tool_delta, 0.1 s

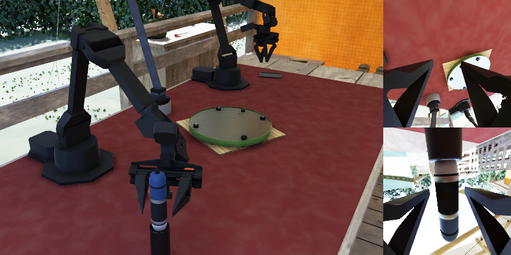R -61 432 558, -10 14 -98, 99 0 -11, 56. L 301 399 1506, -8 94 -34, 31 -30 -90, 44. Camera 589, 0 43 90, 100 0 0

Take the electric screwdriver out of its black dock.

R500501502 L500500500500500500500
